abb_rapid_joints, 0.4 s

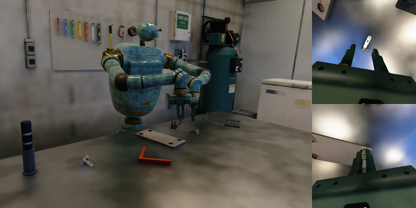R joints 78 22 -68 81 106 -117 -35, 566 -106 128, 6 6 -100, 79 61 8, 10. L joints 84 24 -90 94 91 -84 133, 533 43 85, 21 -19 -96, -56 78 -27, 43. Torso joints 281. Base. Camera 1355 -1001 447, -72 66 -21, 66 75 4
T_ROB_R: MoveAbsJ [78.0,21.8,-67.9,81.4,106.0,-116.8,-35.2], vmax, fine, tool0;
T_ROB_R: g_MoveTo 10.5;
T_ROB_L: MoveAbsJ [83.8,23.9,-89.7,93.8,90.7,-83.9,132.5], vmax, fine, tool0;
T_ROB_L: g_MoveTo 43.5;
Set_torso [280.9];
Set_base [0.0,0.0,0.0];

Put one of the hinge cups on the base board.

T_ROB_R: MoveAbsJ [79.5,19.2,-70.8,69.4,105.1,-114.8,-17.4], vmax, fine, tool0;
T_ROB_R: g_MoveTo 0.3;
T_ROB_L: MoveAbsJ [87.9,12.1,-99.5,86.9,86.8,-98.9,138.9], vmax, fine, tool0;
T_ROB_L: g_MoveTo 37.5;
